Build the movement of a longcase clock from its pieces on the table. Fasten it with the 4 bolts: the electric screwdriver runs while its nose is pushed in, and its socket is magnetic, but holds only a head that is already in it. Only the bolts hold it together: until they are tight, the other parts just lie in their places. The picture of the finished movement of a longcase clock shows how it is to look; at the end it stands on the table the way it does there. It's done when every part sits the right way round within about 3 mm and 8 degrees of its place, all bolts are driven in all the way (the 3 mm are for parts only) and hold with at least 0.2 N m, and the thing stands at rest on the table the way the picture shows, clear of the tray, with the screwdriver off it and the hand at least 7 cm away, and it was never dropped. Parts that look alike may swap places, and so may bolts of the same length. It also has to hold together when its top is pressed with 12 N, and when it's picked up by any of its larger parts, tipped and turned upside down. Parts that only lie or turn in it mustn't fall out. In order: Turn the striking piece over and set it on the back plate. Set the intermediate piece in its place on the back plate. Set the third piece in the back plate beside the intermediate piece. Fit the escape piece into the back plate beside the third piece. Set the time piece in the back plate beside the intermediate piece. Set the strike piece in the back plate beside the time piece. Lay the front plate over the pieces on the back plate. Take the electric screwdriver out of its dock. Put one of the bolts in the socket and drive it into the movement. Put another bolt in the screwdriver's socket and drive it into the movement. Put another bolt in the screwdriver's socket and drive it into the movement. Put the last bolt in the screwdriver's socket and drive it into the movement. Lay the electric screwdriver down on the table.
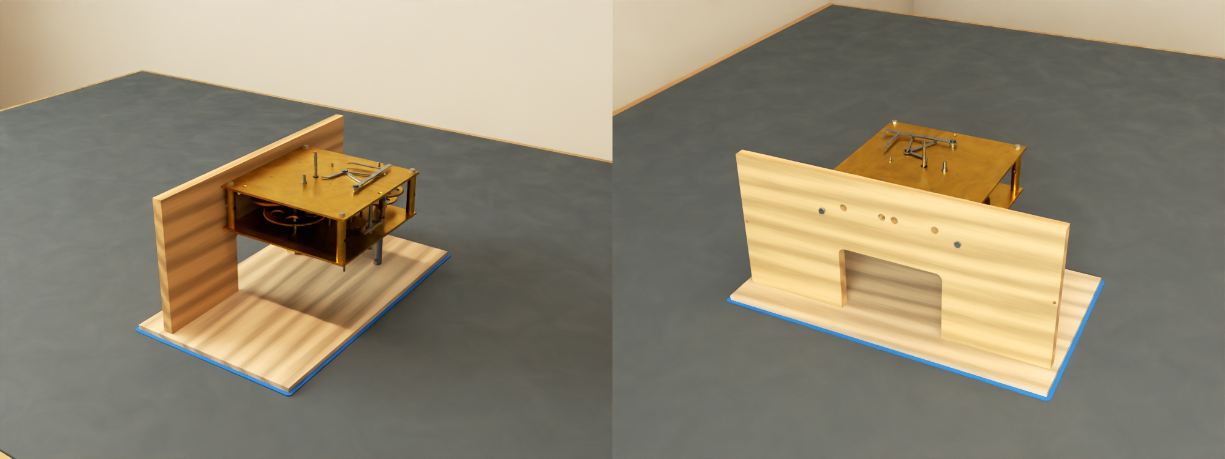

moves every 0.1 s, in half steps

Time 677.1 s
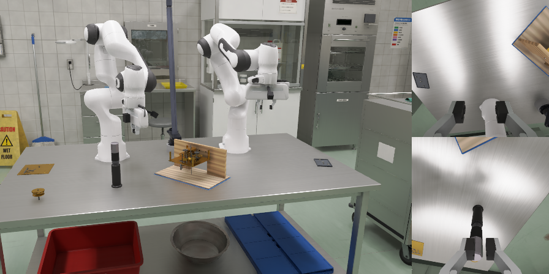C516 R422611648499600500553500415013e373505742 L572586674501600500400501497038e515512778

R401500447499528501500
R401500444499530501500
R404500444500530500500
R404502444500530500500
R406504446499530501500
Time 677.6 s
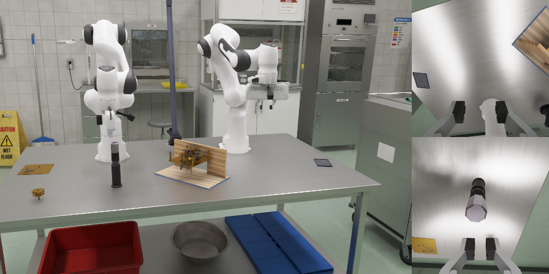C516 R397611635499600500529500404013e372505737 L572586674501600500400501497038e515512778

R406508446499530501500
R404510444500528500500
R403512446500528500500
R403514446500530500500
R404518447499530501500
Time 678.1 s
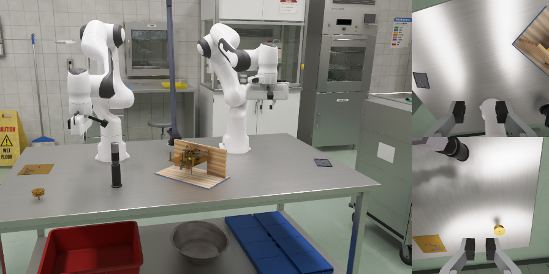C516 R372614621500600501503501400013e372506725 L572586674501600500400501497038e515512778

R404524447499528501500
R407528447499528501500
R408534449500528500500
R413542450500526500500
R420556452500524500500
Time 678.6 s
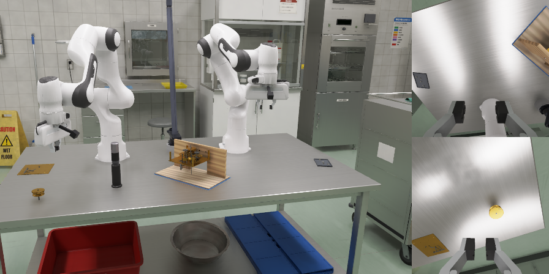C516 R348621608500600501478501402013e371510707 L572586674501600500400501497038e515512778

R431566458499522501500
R445570467499518501500
R457562474499512501500
R472546485499508501500
R485528492
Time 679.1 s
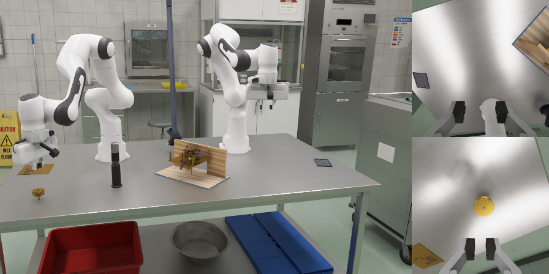C516 R334637600500600502464501407013e368519690 L572586674501600500400501497038e515512778

hold
hold
R501500499
hold
hold
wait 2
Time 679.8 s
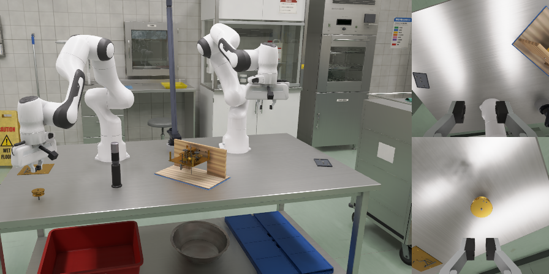C516 R333638599500600501464501407013e368520689 L572586674501600500400501497038e515512778

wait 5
R500502500500508500503
R500504500501518499500
R500510500501534499500
R499514501500548500496
R500516500500558500500
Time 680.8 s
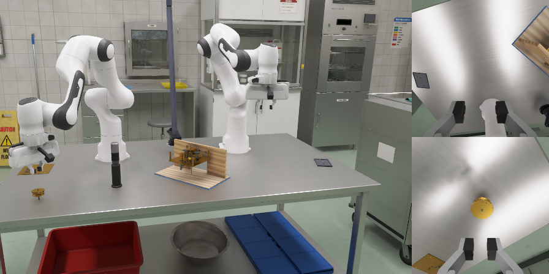C516 R333640599500600501444501417013e369521688 L572586674501600500400501497038e515512778

R499516499500562500500
R499518499500562500500
R500518500499562501500
R500516500499562501500
R500516500500562500500
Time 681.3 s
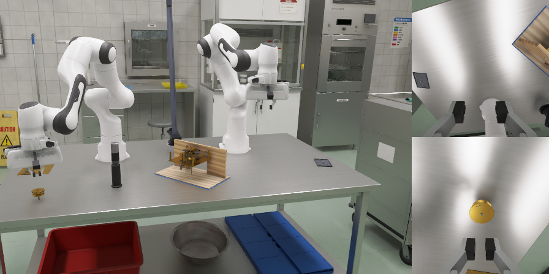C516 R333644599500600500408500461012e371523685 L572586674501600500400501497038e515512778

R500518500500562500500
R499516499500562500500
R500516500500562500500
R497518500500562500500
R501518499500562500500
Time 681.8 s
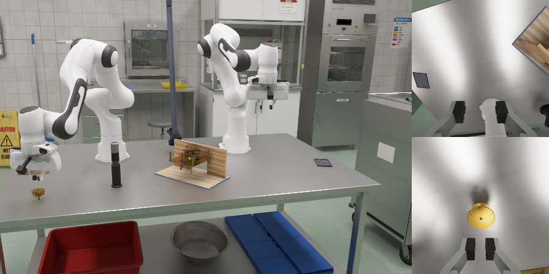C516 R333649599500600500402500518012e374525681 L572586674501600500400501497038e515512778

R500518500500562500500
R501516499500560500500
R499516499500556500500
R499518499500544500500
R499518499500528500500
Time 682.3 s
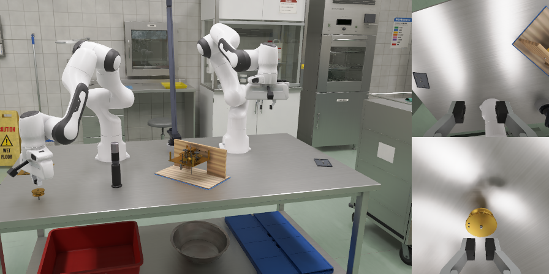C516 R333653599500600500423500564012e378529678 L572586674501600500400501497038e515512778

R500520500500514500500
R501520501
R500520500
R499520501500500500500
R499514501
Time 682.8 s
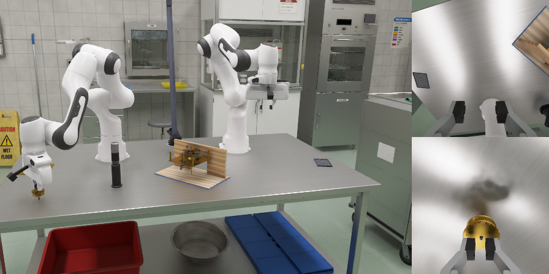C516 R333659599500600500428500569012e378532675 L572586674501600500400501497038e515512778

R500506500
hold
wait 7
R500502500
hold
hold
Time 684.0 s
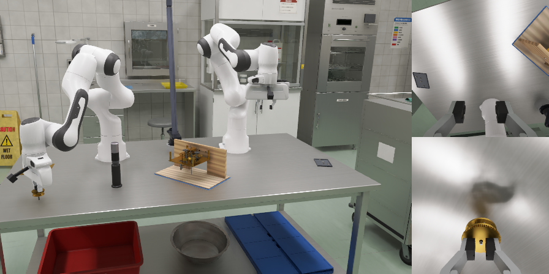C516 R333660599500600500428501569012e378532675 L572586674501600500400501497038e515512778

R500502500
hold
hold
hold
R500504500
hold
R500502500
hold
hold
hold
R500504500
hold
hold
R500502500
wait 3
Re476494503
R500502500500500500497
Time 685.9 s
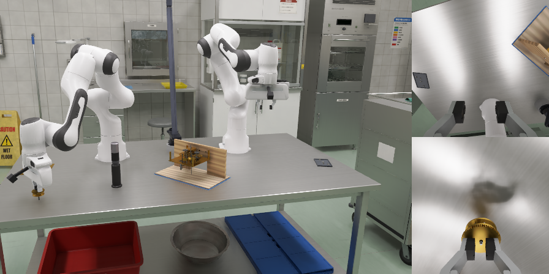C516 R333659599500600500428500569013e376532675 L572586674501600500400501497038e515512778

hold
hold
R500504500500500500497
hold
R501504501500500500497
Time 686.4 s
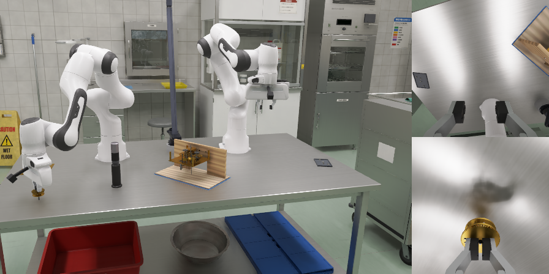C516 R333660599500600500428500569004e375532675 L572586674501600500400501497038e515512778

hold
hold
R500504500500500500506
hold
hold
hold
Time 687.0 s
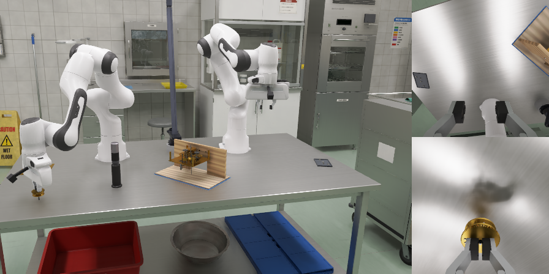C516 R333660599500600499428500569004e375532675 L572586674501600500400501497038e515512778

hold
hold
hold
hold
hold
hold
R501504501500500500504
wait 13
R500498500
R500488500
R500474500
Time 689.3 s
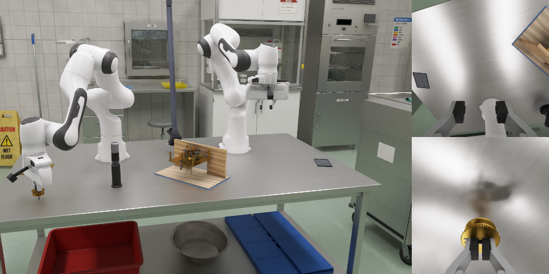C516 R333658599500600500428500569004e375531675 L572586674501600500400501497038e515512778

R500462500
R500462500
R499470499
R500480500
hold
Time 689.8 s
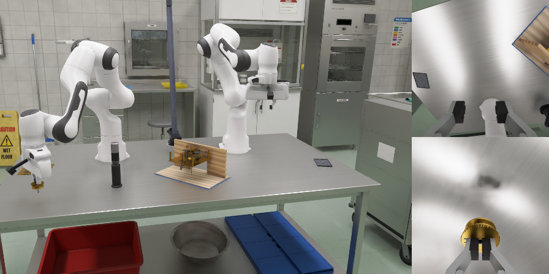C516 R333651599500600500428500569004e375527680 L572586674501600500400501497038e515512778

hold
hold
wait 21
R503488500500498500500
R508474503500494500500
R517448506500490500500
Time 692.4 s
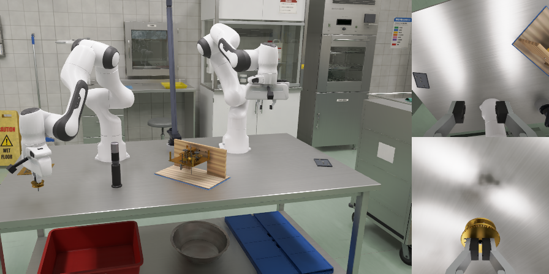C516 R333649599500600500426500568004e376526681 L572586674501600500400501497038e515512778

R525428512501486499500
R532410514501480499500
R535404517500476500500
R542404521500470500500
R550410527501464501500
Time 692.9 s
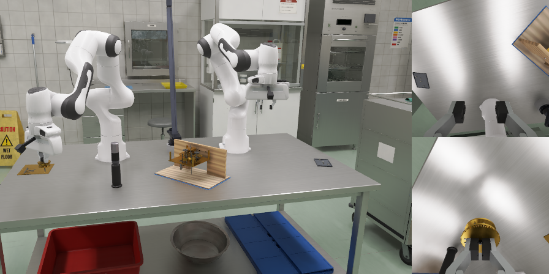C516 R342627603500600499415500553004e375514698 L572586674501600500400501497038e515512778

R563418532503458500500
R572428534501454499500
R579436535501448499500
R584444540501444501500
R588450541501442501500
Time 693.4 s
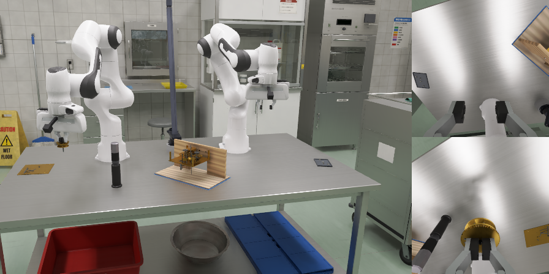C516 R357611611500600500402500517004e370507719 L572586674501600500400501497038e515512778

R591458541500440500500
R592466543501438499500
R595472546503436500500
R596478544503436500500
R597482546500436500500
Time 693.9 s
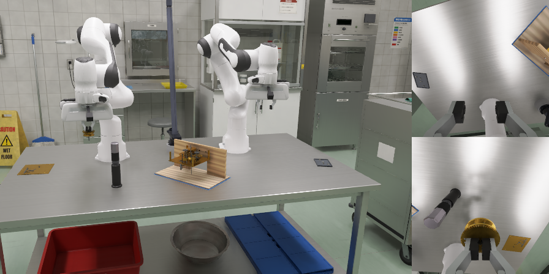C516 R383601623499600500410499457004e366505733 L572586674501600500400501497038e515512778

R596486544500436500500
R597488546500436500500
R597494546503436500500
R595496546501436499500
R595498546500436500500
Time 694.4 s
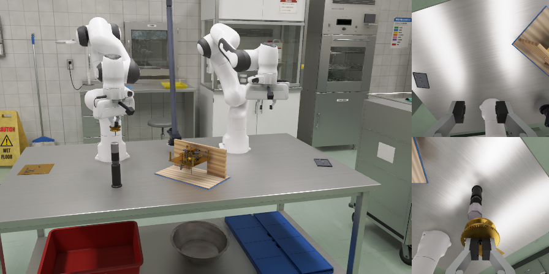C516 R408599635498600500448499414004e364506738 L572586674501600500400501497038e515512778

R595498546500436500500
R599500547501436501500
R597502546501436499500
R597504546501436499500
R595508546501436499500
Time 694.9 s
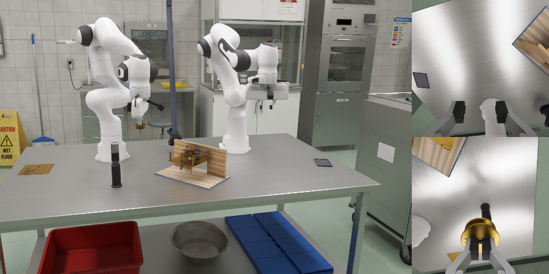C516 R433599647498600499504499400004e366505736 L572586674501600500400501497038e515512778

R595510546500436500500
R596510544500436500500
R596512544500436500500
R596516544500438500500
R595520543501438499500
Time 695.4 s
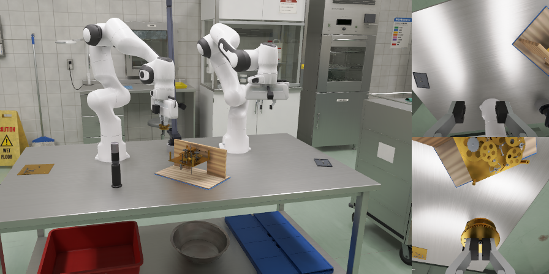C516 R458603658498600498559500419004e375505731 L572586674501600500400501497038e515512778

R595524546501438499500
R592528543500440500500
R592532543500440500500
R588544538500442500500
R584554537501446499500
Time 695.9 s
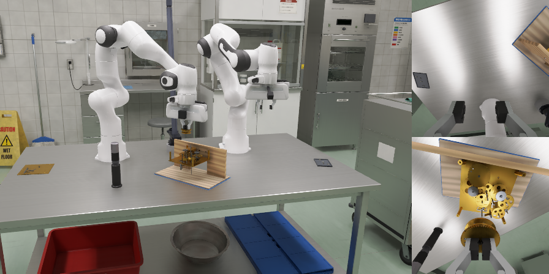C516 R482611669498600499593501463004e391507725 L572586674501600500400501497038e515512778

R568560529501456499500
R554562523500464497500
R536552515499474499500
R524538511500484500500
R513518505499494499500
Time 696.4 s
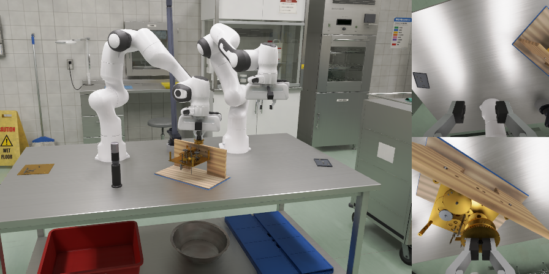C516 R495625675498600499600502493004e405512721 L572586674501600500400501497038e515512778

hold
hold
hold
hold
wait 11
R500506500
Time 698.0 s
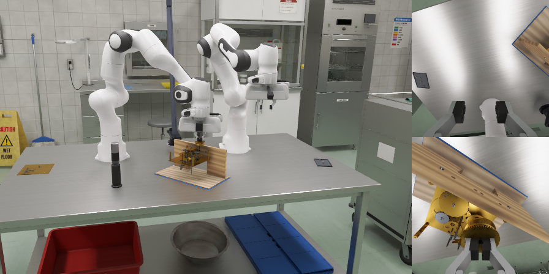C516 R495626676499600498600501493004e405512721 L572586674501600500400501497038e515512778

R500518500501498499500e513504502
R497526500
R497526500501500499500
R500518500501500499500
hold
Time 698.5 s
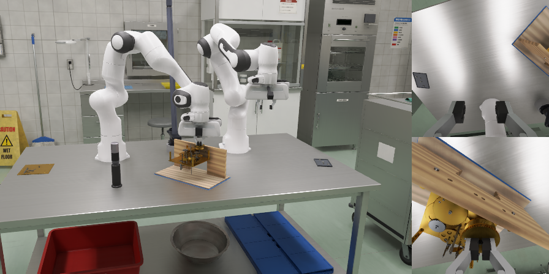C516 R495632676500600500600500494004e408514720 L572586674501600500400501497038e515512778

hold
R500498500
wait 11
R500500500
R500502500
hold
R500502500
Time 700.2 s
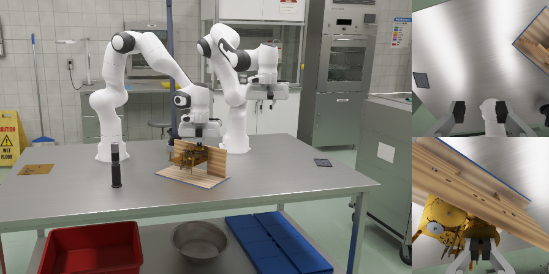C516 R495632676500600500600500494004e409514720 L572586674501600500400501497038e515512778

R500502500
hold
R500502500
hold
R500502500
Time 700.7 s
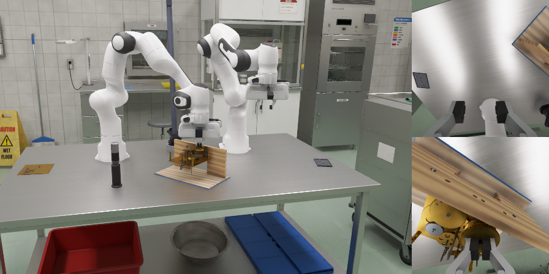C516 R495633675500600500600500494004e409514720 L572586674501600500400501497038e515512778

hold
R500502500
R500502500
hold
R500502500
